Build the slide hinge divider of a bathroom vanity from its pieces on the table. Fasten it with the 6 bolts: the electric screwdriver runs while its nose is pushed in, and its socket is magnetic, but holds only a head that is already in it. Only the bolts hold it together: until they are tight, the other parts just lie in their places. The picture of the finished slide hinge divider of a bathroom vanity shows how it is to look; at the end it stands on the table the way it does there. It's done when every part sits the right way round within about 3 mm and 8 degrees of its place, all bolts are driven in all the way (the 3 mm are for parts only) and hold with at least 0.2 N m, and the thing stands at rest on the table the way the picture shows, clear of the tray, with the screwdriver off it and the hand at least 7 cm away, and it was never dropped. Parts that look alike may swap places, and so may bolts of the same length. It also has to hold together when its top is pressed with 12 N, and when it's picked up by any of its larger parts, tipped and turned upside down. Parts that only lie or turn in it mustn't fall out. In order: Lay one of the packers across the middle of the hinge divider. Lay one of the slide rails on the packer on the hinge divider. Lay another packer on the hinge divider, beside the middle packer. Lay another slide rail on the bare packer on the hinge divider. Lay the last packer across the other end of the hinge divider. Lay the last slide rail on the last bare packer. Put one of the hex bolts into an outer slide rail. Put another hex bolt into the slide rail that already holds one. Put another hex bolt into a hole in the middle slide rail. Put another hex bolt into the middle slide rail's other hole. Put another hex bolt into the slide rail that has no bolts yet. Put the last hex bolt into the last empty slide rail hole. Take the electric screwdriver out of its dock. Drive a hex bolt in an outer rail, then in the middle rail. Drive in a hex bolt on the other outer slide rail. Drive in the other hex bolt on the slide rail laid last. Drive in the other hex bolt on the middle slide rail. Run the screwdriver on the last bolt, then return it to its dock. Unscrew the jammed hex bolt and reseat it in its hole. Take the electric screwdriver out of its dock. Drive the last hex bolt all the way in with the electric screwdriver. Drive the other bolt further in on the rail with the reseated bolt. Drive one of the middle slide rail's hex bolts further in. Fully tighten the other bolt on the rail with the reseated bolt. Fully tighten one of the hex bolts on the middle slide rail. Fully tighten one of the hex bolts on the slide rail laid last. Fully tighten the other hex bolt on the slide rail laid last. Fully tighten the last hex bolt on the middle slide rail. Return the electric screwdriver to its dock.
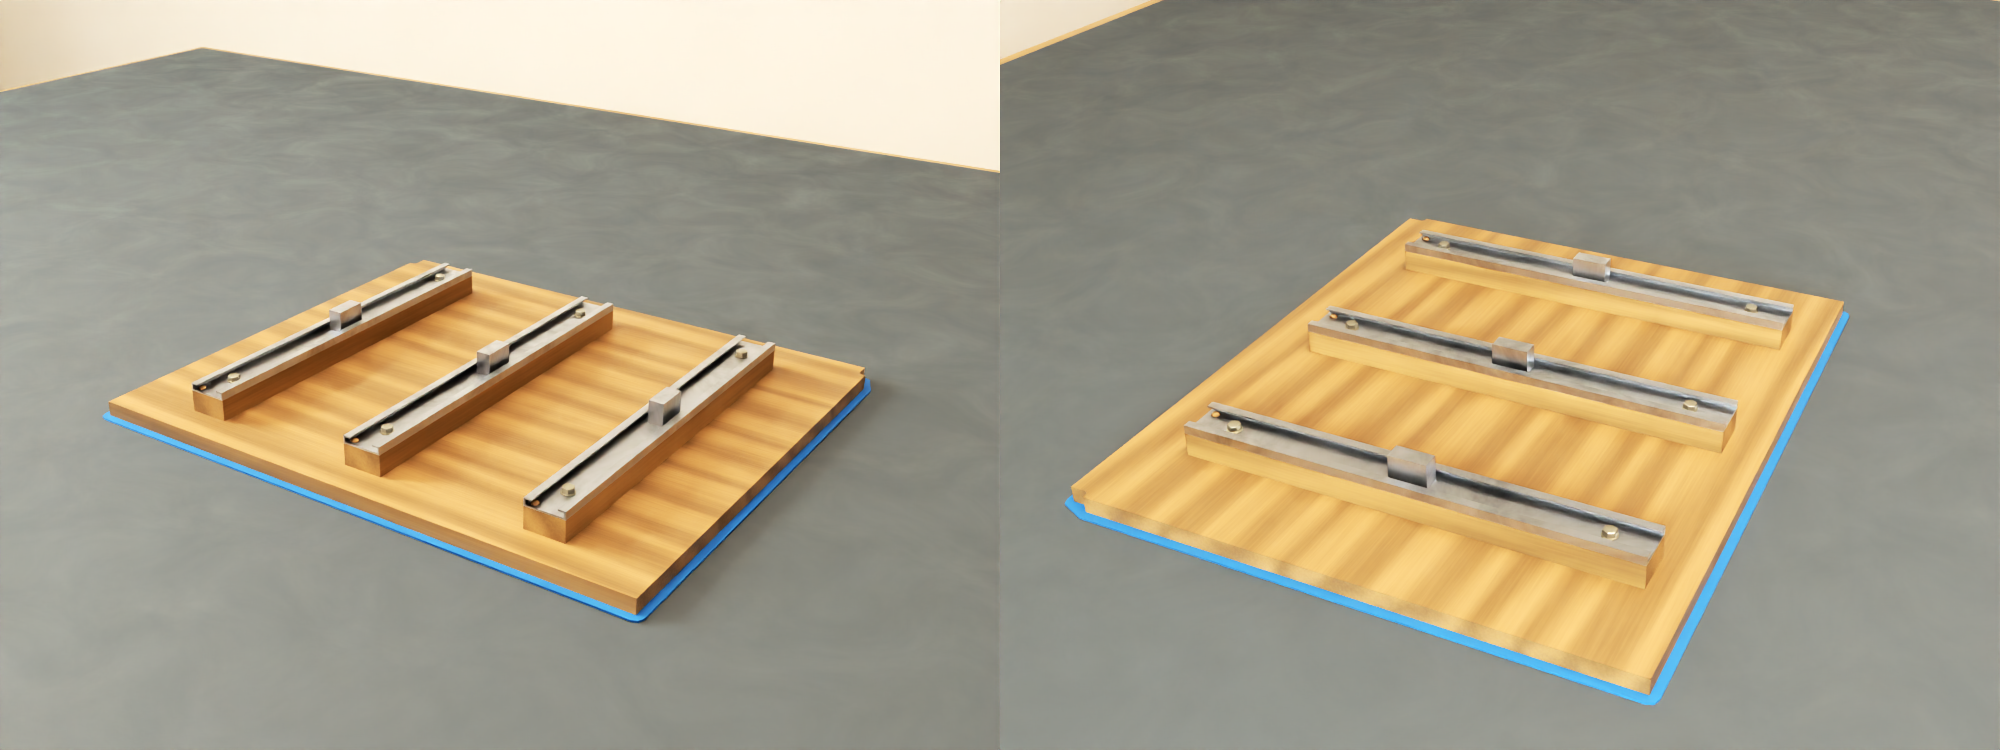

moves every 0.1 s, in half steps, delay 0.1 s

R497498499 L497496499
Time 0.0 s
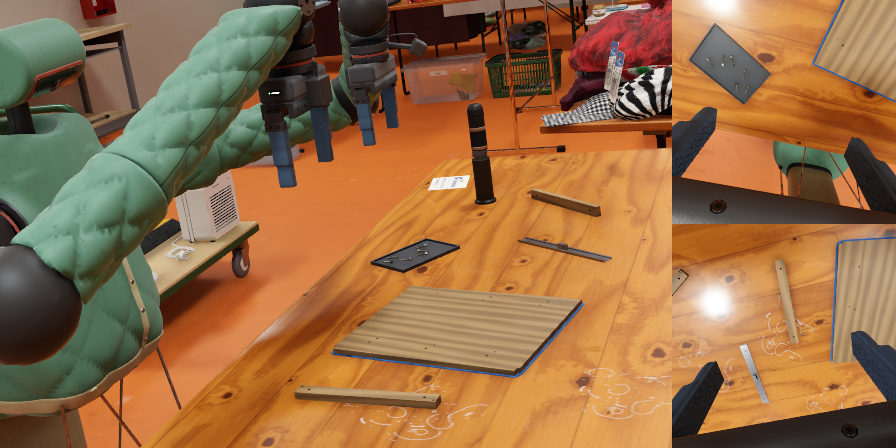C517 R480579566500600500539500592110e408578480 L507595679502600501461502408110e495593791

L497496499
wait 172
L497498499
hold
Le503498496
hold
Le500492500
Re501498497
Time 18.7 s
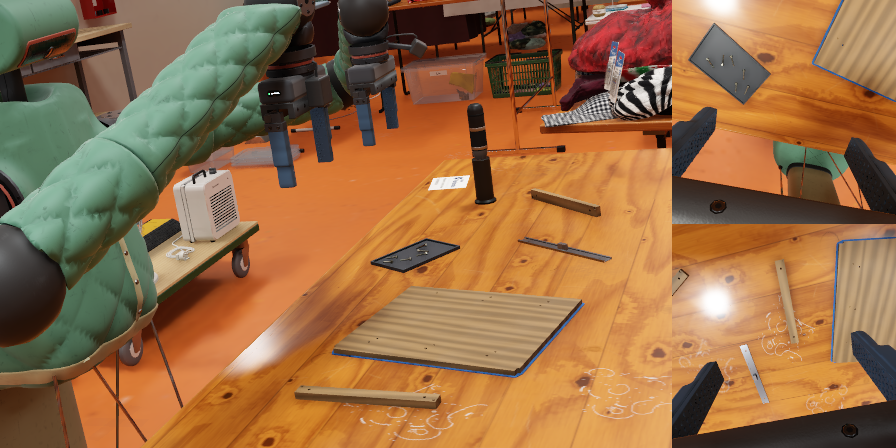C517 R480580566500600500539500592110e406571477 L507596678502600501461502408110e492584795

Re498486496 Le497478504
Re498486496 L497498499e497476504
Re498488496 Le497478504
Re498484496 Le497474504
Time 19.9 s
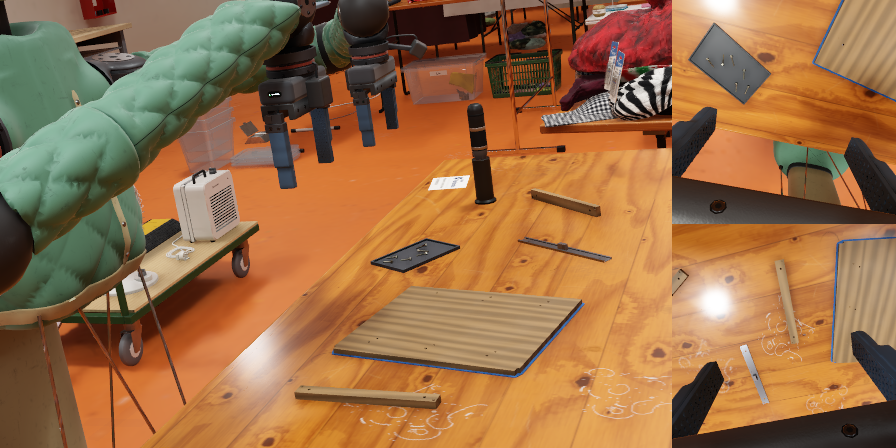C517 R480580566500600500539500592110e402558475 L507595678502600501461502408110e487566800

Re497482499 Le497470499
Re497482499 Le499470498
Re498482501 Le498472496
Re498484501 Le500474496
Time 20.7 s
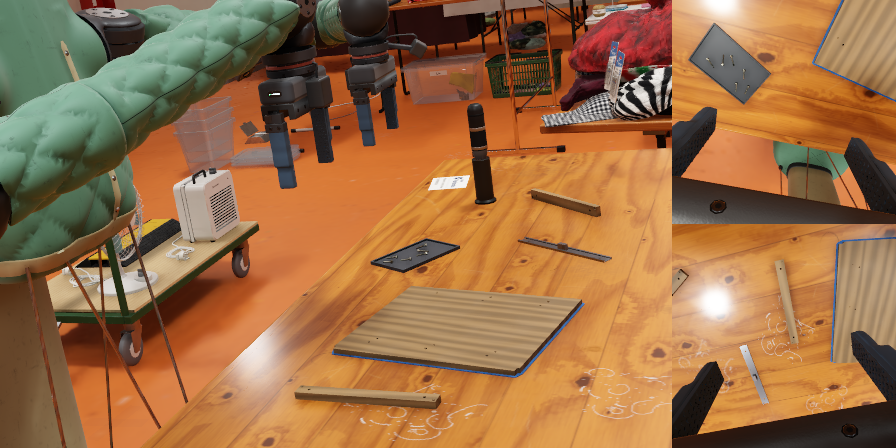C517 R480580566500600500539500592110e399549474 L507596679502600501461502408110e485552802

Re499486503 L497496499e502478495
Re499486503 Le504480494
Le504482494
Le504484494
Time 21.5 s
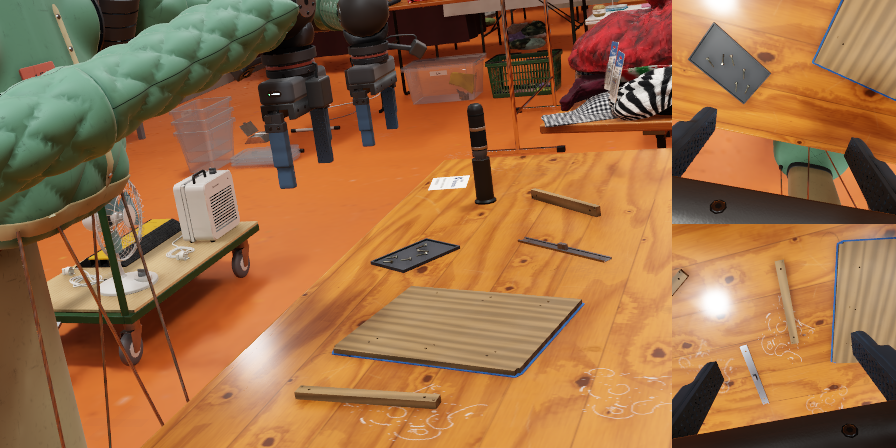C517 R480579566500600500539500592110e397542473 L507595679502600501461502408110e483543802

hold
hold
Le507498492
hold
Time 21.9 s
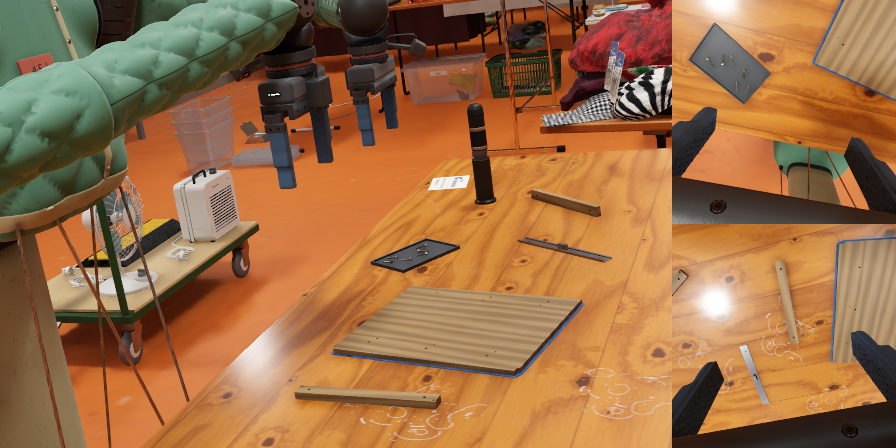C517 R480580566500600500539500592110e397540473 L507595679502600501461502408110e483540803

hold
hold
hold
hold
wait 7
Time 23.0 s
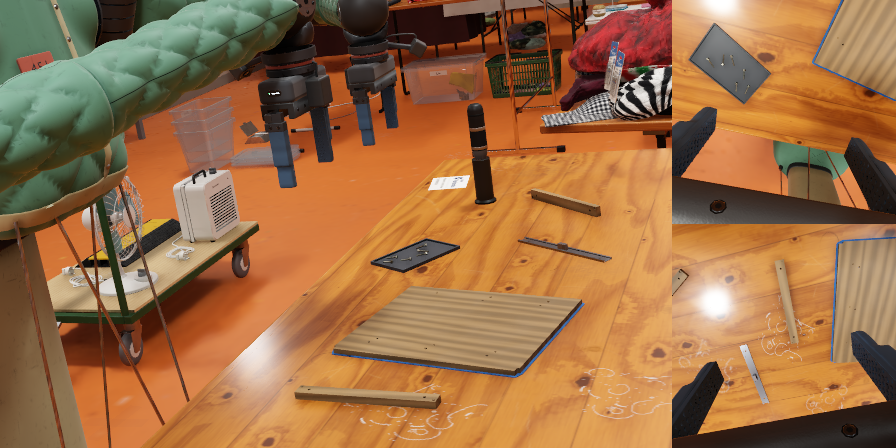C517 R480580566500600500539500592110e397539473 L507595679502600501461502408110e483539803

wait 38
R495500498500500500460 L499496498500500500460
R492516502500500500460 L513504504500504500460
R485536505500500500460 L532516510500510500460
R478560509500502500473 L551530517500516500469
R470578511 L565538523500520500500
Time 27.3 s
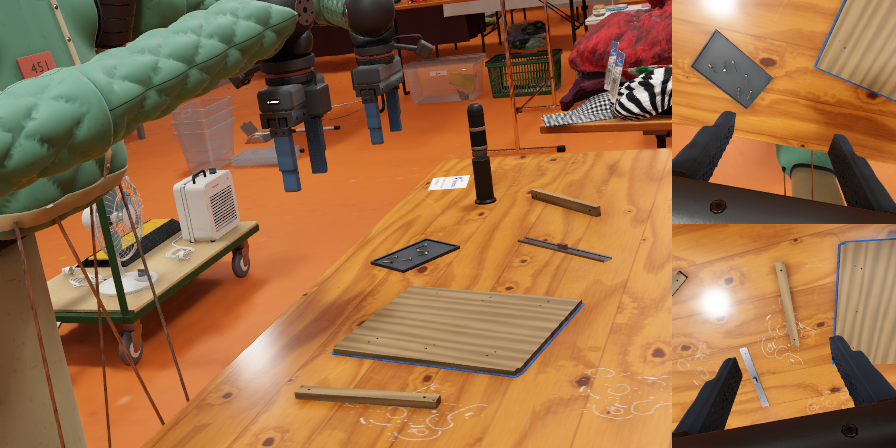C517 R479584567500600500539500592069e396542473 L510597680502600501458501409070e483539803

R466592513 L577542528499522498500
R469594514501502497500 L580540529501524497500
R469592514 L580542529501524497500
R470590511 L581544531499524498500
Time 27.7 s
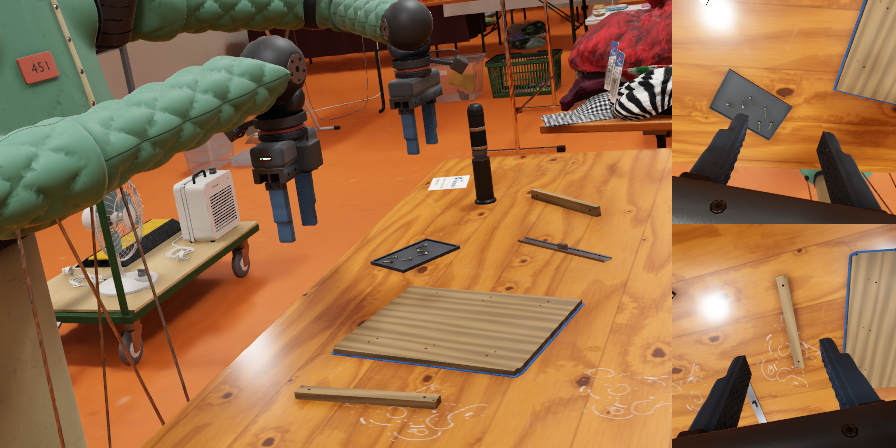C517 R472605570501600500540500592060e391554474 L529607686502600500442501419060e482542803

R475578508500502500500 L581544531499524498500
R479566508 L580542529502524499500e519512477
R483548506 L577542528502524499500
R486532503 L572538526501522497500
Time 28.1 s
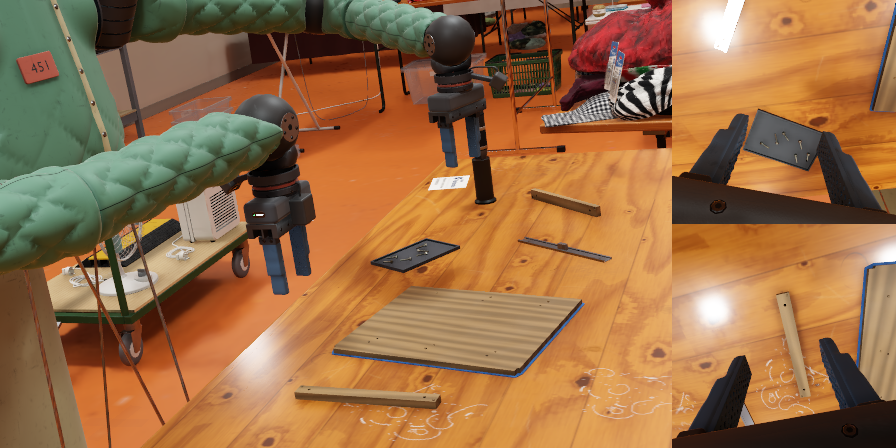C517 R468620572501600500541500591060e388560475 L544617692501600500430501429060e483543801

R489520501 L562534525499520498500
R491512500 L551526521499518498500
R493508499 L537518515501512497500
R494508501 L525510510501508497500
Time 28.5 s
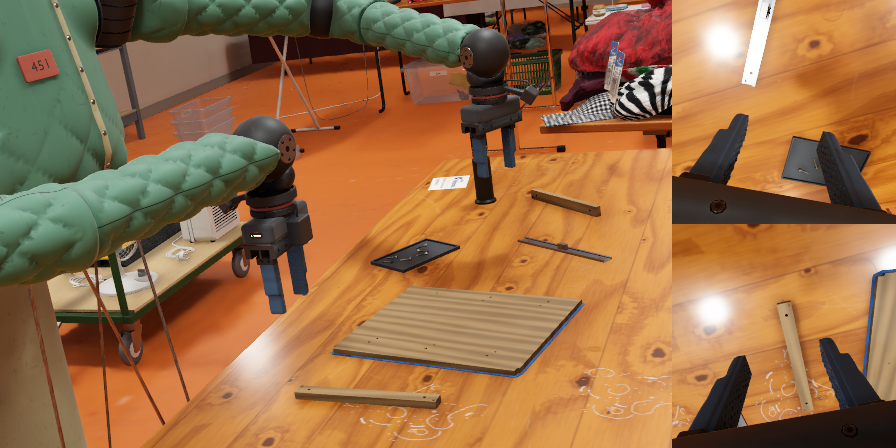C517 R466626573501600500541500591060e387562475 L559625698502600500419501441060e486546798

R496504500 L516504505
L509502504500502500500
L507502501500502500500
L505500502
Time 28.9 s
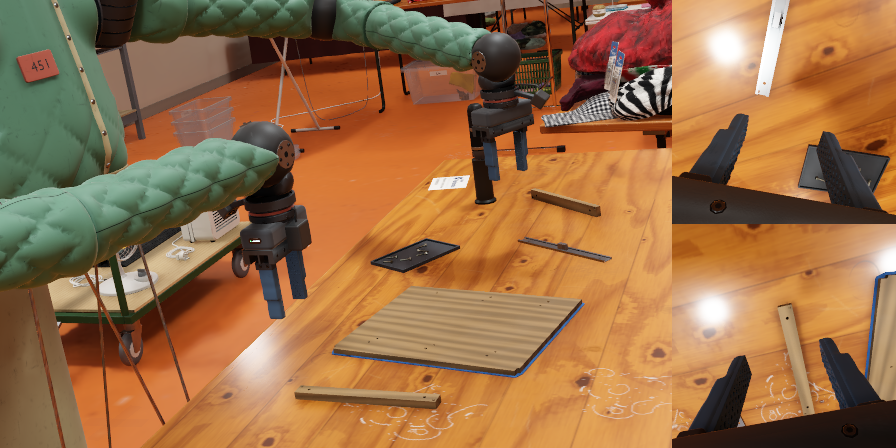C517 R465627573501600500541500591060e387563475 L563627700502600500417501444060e486547797

L503498501
hold
hold
hold
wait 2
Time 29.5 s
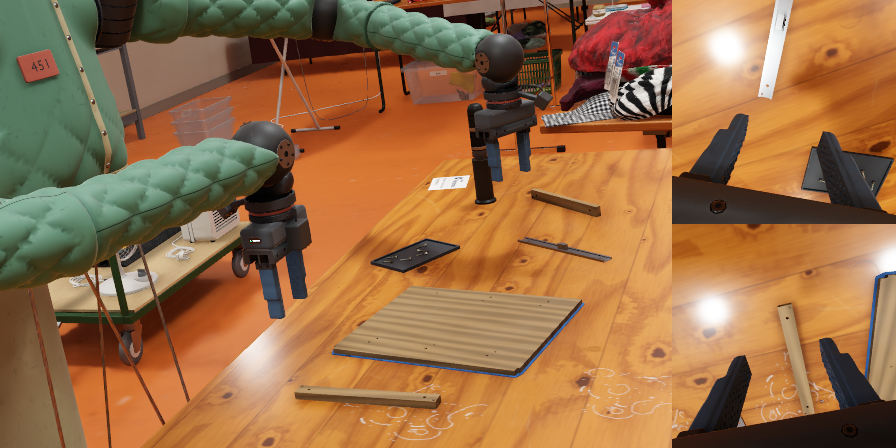C517 R465627573501600500541500591060e387563475 L564628700502600500417502444060e486547797

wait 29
R499504498
R506522495
R513544491500500500477
R523564488
R529580487
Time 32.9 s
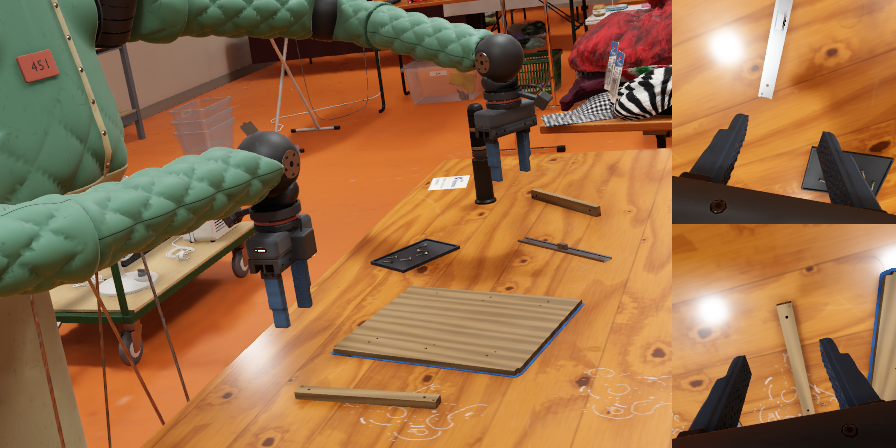C517 R467632572501600500541500591053e387565476 L564627700502600500417502444060e487547797

R530588489
R528586488
R518576491 L497496499
R507562496
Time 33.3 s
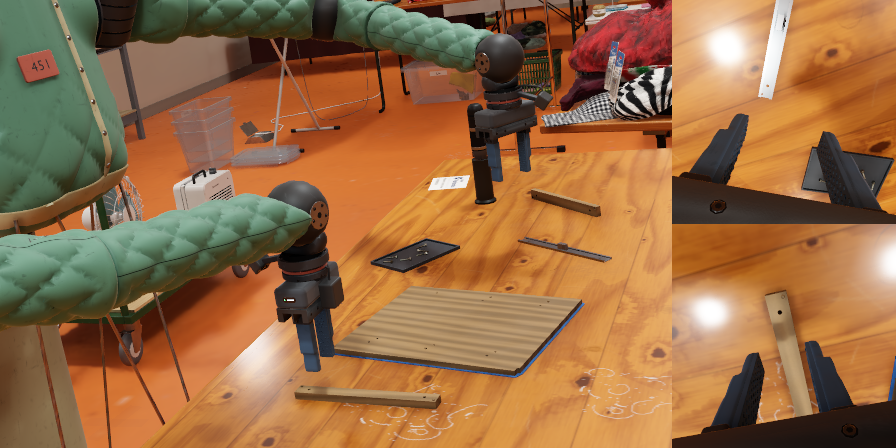C517 R474650569500600500541500591037e389572479 L564628700502600500417502444060e487547797

R500544500
R499526498
hold
R498502501
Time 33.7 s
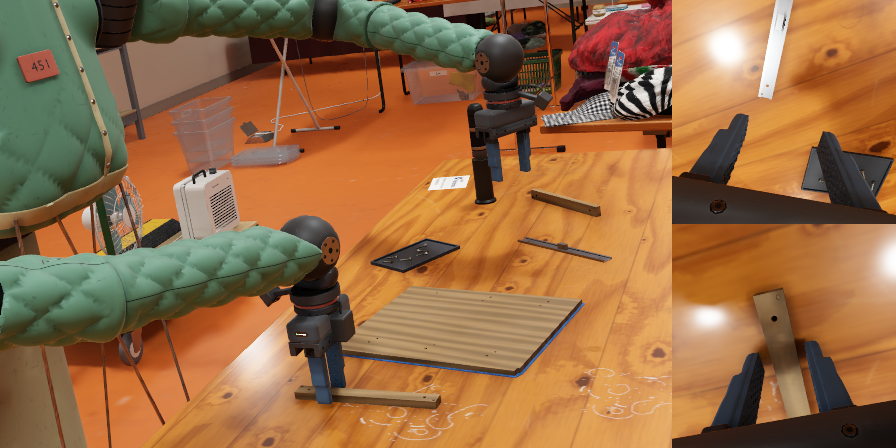C517 R475661569500600500541500591037e389576482 L564627700502600500417502444060e486547797

R498498501502502499463
hold
R497496499500500500500
hold
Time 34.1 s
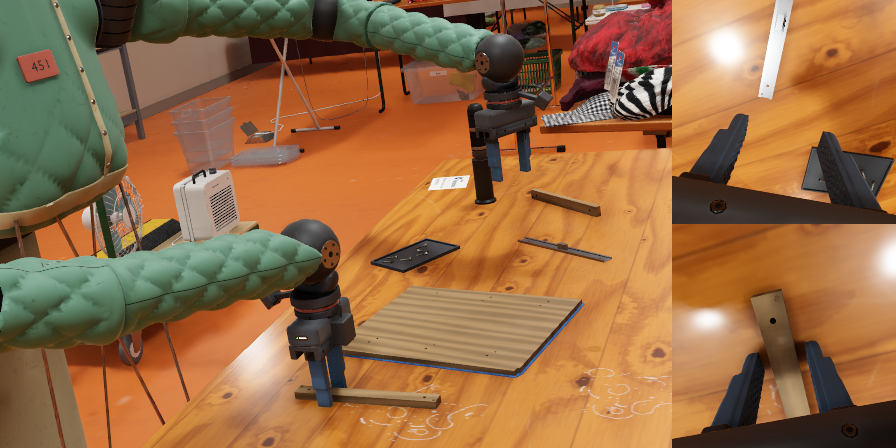C517 R475662569501600501542499591022e389577482 L564628700502600500417502444060e487547797

hold
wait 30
R497492499
R497472499e512486496
R497450499500504500500
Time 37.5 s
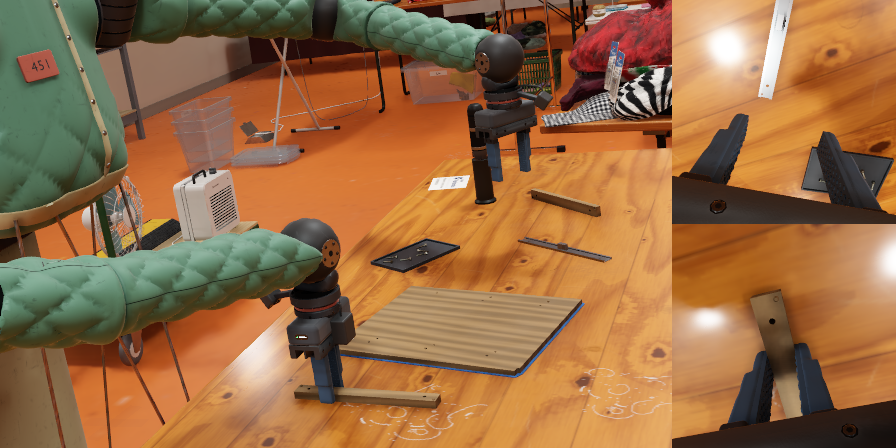C517 R475661569501600500542499591020e389576482 L564628700502600500417502444060e487547797

R499432498500516500500
R503424501500526500500
R508426512500532500500
R517436525500536500500
